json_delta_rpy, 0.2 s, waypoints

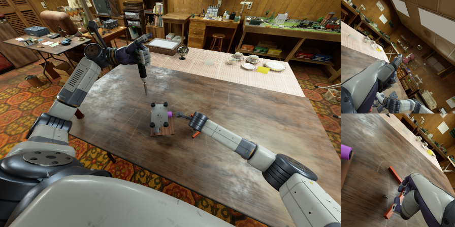R 559 37 43, 1 0 -100, 100 -9 1, 7, tips 17 31 106, 18 62 108, 7 44 74, -10 40 66, -22 40 59. L 511 267 452, -26 -96 -2, -96 26 -3, 0, tips 66 -95 79, 22 -35 64, 5 -33 66, -11 -32 66, -28 -42 73. Base. Head 22 49. Camera 122 30 651, 60 24 -76, 37 -93 0

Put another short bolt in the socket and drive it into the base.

{"right": {"position": {"x": -4.3, "y": 4.1, "z": -9.9}, "rotation": {"roll": 0.0, "pitch": 0.0, "yaw": -7.0}, "thumb": {"thumb_x": 0.3, "thumb_y": 0.0, "thumb_z": 0.1}, "index": {"index_x": 0.4, "index_y": -0.3, "index_z": -0.1}, "middle": {"middle_x": -0.1, "middle_y": 0.3, "middle_z": -0.6}, "ring": {"ring_x": 0.0, "ring_y": 0.0, "ring_z": -0.7}, "little": {"little_x": 0.3, "little_y": 0.1, "little_z": -0.7}}, "left": {"position": {"x": -0.5, "y": -0.3, "z": 0.7}, "rotation": {"roll": 0.3, "pitch": -0.1, "yaw": 0.0}, "thumb": {"thumb_x": -1.5, "thumb_y": -0.9, "thumb_z": 0.2}, "index": {"index_x": -0.2, "index_y": -3.6, "index_z": -4.6}, "middle": {"middle_x": 0.0, "middle_y": -4.7, "middle_z": -5.8}, "ring": {"ring_x": -0.1, "ring_y": -2.6, "ring_z": -5.3}, "little": {"little_x": -0.1, "little_y": 0.1, "little_z": -1.5}}, "head": {"pan": -0.1, "tilt": 0.0}}
